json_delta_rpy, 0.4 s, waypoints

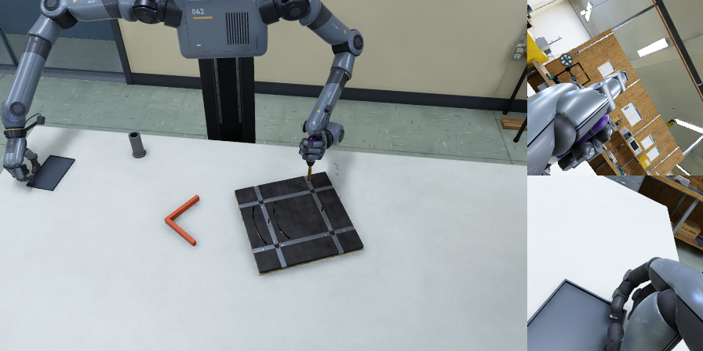R 356 -648 19, 7 23 -97, 96 -28 1, 2, tips 17 33 107, 25 60 109, 6 44 75, -13 41 66. L 456 198 205, 25 -93 28, -92 -32 -23, 0, tips 69 -94 79, 25 -46 84, 6 -35 71, -13 -36 71. Base. Camera 1411 43 1087, -69 5 -73, 7 100 0

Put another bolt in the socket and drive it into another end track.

{"right": {"position": {"x": -0.1, "y": 0.0, "z": 0.0}, "thumb": {"thumb_x": 0.0, "thumb_y": 0.0, "thumb_z": -0.3}, "index": {"index_x": 0.3, "index_y": 0.0, "index_z": 0.0}, "middle": {"middle_x": 0.0, "middle_y": 0.0, "middle_z": -0.7}, "ring": {"ring_x": -0.1, "ring_y": 0.0, "ring_z": 0.1}}, "left": {"position": {"x": -0.9, "y": -0.8, "z": -6.7}, "rotation": {"roll": 0.3, "pitch": 0.0, "yaw": 0.0}, "thumb": {"thumb_x": -1.6, "thumb_y": -1.1, "thumb_z": 0.2}, "index": {"index_x": 0.0, "index_y": 0.7, "index_z": -2.1}, "middle": {"middle_x": 0.0, "middle_y": -2.2, "middle_z": -3.6}, "ring": {"ring_x": -0.1, "ring_y": -1.4, "ring_z": -3.8}}, "base": {"forward": 0.0, "left": -0.1, "turn_left": 0.0}}
